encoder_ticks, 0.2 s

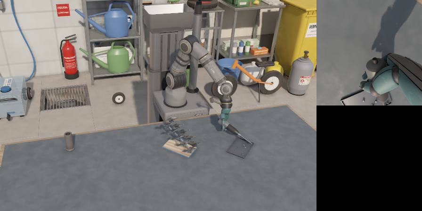R joints -13 13 21 122 -35 35 -90, 436 149 817, 78 -33 -53, -43 34 -84, 2, tips 13 28 103, 18 44 104, 3 42 103. Torso joints 430. Base. Camera 1742 -602 1843, -82 24 -52, 27 96 1
1896,2197,2290,3432,1650,2443,1021,2,13,28,103,18,44,104,3,42,103,430,0,0,2048

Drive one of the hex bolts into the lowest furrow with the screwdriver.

1930,2190,2296,3440,1674,2414,941,0,13,31,102,17,42,103,4,39,101,430,0,0,2048
